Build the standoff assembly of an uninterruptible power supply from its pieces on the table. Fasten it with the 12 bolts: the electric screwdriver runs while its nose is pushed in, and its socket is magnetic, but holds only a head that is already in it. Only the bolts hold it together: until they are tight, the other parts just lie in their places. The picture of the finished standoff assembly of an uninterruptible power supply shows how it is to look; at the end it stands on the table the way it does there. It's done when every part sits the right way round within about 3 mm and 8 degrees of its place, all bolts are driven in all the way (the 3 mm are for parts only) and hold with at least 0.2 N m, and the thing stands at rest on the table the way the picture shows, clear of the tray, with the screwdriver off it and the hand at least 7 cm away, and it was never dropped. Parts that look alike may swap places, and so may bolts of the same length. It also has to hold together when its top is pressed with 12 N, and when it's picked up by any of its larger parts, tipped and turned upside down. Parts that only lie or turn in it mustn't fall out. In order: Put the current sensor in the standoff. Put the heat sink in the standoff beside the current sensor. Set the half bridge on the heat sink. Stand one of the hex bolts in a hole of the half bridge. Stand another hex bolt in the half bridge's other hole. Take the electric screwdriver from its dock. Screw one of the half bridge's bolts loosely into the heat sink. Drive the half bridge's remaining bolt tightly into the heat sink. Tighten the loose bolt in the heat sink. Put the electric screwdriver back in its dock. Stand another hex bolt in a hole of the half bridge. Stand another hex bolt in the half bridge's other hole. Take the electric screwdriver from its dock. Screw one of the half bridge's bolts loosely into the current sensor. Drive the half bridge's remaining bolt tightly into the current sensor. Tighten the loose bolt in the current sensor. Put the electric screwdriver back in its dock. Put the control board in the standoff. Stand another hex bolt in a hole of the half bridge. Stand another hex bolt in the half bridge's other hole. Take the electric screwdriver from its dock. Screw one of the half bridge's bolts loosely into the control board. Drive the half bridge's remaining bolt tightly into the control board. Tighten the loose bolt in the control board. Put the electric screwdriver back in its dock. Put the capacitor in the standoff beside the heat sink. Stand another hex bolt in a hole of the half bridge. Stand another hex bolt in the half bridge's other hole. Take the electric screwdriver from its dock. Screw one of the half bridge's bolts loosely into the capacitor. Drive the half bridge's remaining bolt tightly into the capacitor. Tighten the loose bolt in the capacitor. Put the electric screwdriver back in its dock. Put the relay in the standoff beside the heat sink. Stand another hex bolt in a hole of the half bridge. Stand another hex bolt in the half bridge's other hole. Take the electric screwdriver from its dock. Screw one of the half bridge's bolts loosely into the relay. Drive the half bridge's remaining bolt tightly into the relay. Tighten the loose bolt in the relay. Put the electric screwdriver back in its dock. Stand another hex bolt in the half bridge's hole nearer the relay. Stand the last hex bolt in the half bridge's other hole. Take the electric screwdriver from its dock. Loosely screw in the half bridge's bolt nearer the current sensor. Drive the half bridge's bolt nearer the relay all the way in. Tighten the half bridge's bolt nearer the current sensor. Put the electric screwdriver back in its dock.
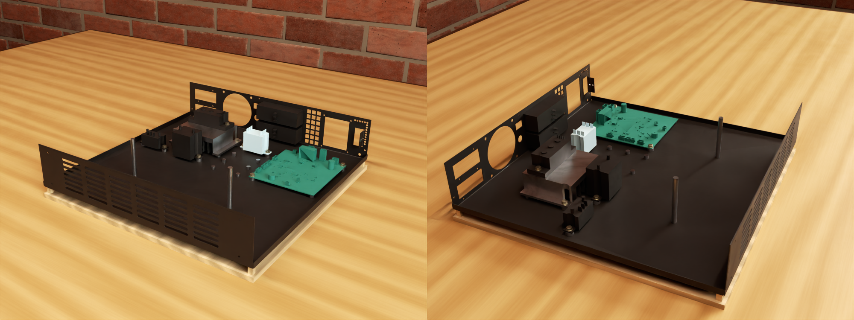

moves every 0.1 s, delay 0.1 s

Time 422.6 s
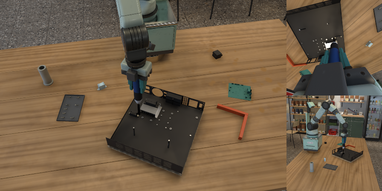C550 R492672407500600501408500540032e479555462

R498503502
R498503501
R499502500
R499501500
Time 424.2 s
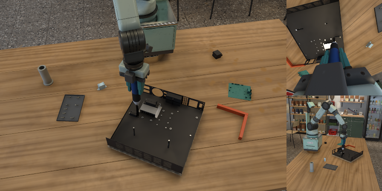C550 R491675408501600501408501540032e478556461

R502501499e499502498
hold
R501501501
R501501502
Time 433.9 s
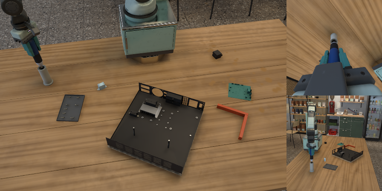C550 R379674464501600500543500590032e436562489

R500511500e494506501
R500508500
R500506500
hold
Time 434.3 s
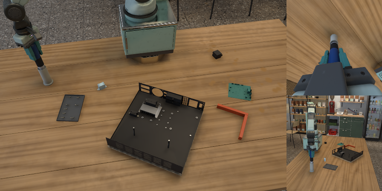C550 R379679464501600500543500590032e433565488

hold
R501500499
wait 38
R501501499500500499526
hold
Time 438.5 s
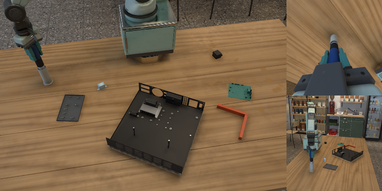C550 R379680464500600500543499590032e433565488

hold
R501501500
hold
hold
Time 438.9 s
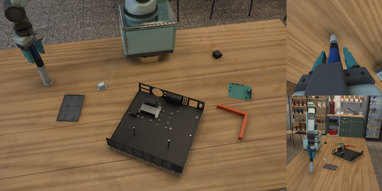C550 R379680464501600501543499590058e432565488

hold
R500496500
R500492500
R499484500
R500476500
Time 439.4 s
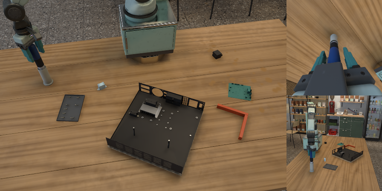C550 R379679464501600500543499590058e433565488

R500464500
R501455499500499500500
R512458495500495500500
R528470490500490500483
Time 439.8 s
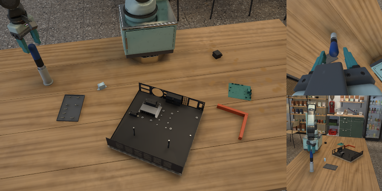C550 R379664464501600500542499591058e439558491

R540487486500486500500
R545502485500484500500
R547508483500484500500
R547509483500484500500e517491500
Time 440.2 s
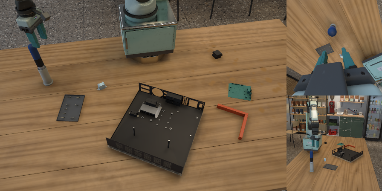C550 R395657458500600500524500597042e451549492

R547509483500483500500
R547508483500483499500
R548509482500482499500
R546509481500481500500
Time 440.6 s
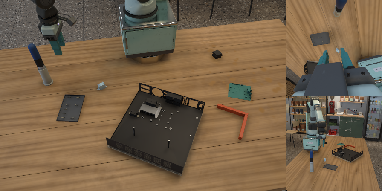C550 R416661451500600500498500600041e459546491

R545509481500481500500
R547510480500480499500
R546511480500480500500
R546512479500479500500
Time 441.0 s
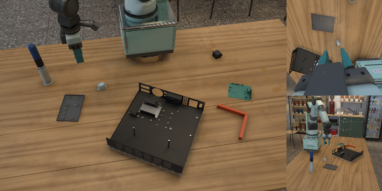C550 R436665442501600501469500595041e465545487

R546512479500478499500
R545512480500478499500
R547512479499478500500e507506482
R547511479499478500500
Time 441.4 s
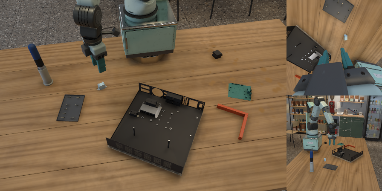C550 R456670433500600501440500580041e469546480

R547512482500477500500
R546512484500477500500
R548512487500476500500
R548512491500476500500
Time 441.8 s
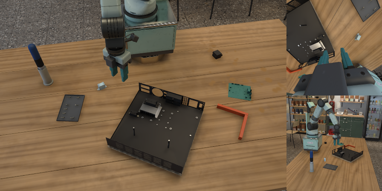C550 R477675425500600501416500554041e474550471

R549513494500477499500
R551513496500477499500
R549512500499477500500
R549512503499477500500
